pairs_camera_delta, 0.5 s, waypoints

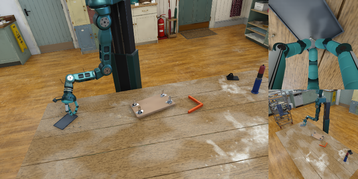R -452 168 1321, 7 92 38, 19 -39 90, 10, tips 0 -14 152, 11 7 153, -11 7 152. Base. Camera 870, -11 -82 -56

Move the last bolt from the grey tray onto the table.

position x=-3 y=+18 z=+0 rotation rx=+0.7 ry=+3.2 rz=+2.7 grip=+1 thumb thumb_x=+0 thumb_y=+0 thumb_z=+0 index index_x=+0 index_y=+1 index_z=+0 middle middle_x=-1 middle_y=+1 middle_z=+0
